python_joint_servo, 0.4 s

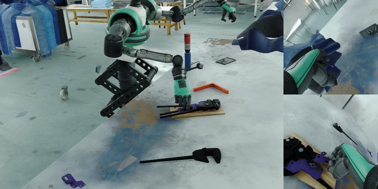R joints 37 85 -37 89 49 -70 83, 479 -619 36, -1 1 -100, 34 -94 -1, 0, tips 17 39 106, 19 56 108, 7 45 63, -10 43 56, -22 42 50. L joints 72 50 -23 62 69 -85 -33, 636 449 183, -1 2 -100, -89 46 2, 27, tips 16 -18 107, 16 -76 107, 6 -44 74, -10 -40 66, -21 -39 60. Torso joints 180. Base. Camera 676 -1855 720, -28 86 -43, 96 27 -9
right.servo_j([0.645, 1.486, -0.649, 1.555, 0.852, -1.214, 1.441])
right.gripper.move(0.000)
right.move_thumb(0.017, 0.039, 0.106)
right.move_index(0.019, 0.056, 0.108)
right.move_middle(0.007, 0.045, 0.063)
right.move_ring(-0.010, 0.043, 0.056)
right.move_little(-0.022, 0.042, 0.050)
left.servo_j([1.264, 0.867, -0.397, 1.075, 1.206, -1.483, -0.578])
left.gripper.move(0.027)
left.move_thumb(0.016, -0.018, 0.107)
left.move_index(0.016, -0.076, 0.107)
left.move_middle(0.006, -0.044, 0.074)
left.move_ring(-0.010, -0.040, 0.066)
left.move_little(-0.021, -0.039, 0.060)
torso.move(0.180)
base.move(0.000, 0.000, 0.000)

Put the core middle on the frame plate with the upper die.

right.servo_j([0.646, 1.486, -0.648, 1.555, 0.851, -1.214, 1.441])
right.gripper.move(0.006)
right.move_thumb(0.017, 0.032, 0.107)
right.move_index(0.018, 0.062, 0.108)
right.move_middle(0.007, 0.042, 0.070)
right.move_ring(-0.010, 0.042, 0.060)
right.move_little(-0.021, 0.040, 0.057)
left.servo_j([1.265, 0.867, -0.397, 1.074, 1.207, -1.484, -0.579])
left.move_middle(0.006, -0.044, 0.073)
